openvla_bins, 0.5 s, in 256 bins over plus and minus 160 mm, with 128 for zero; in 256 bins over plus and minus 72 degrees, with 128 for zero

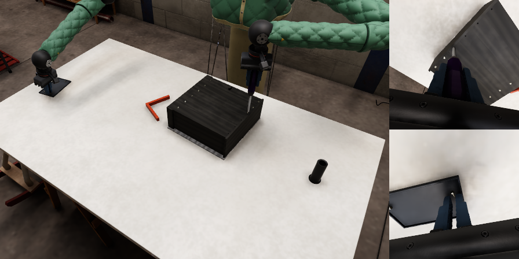R -772 -204 1573, -22 62 75, -38 66 -65, 8. L 228 -185 1169, 0 70 71, -99 -8 9, 27. Base. Camera 1758, 0 -70 -71

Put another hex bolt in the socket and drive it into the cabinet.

128 128 128 128 128 128 20 127 131 130 128 128 128 41 128 128 128
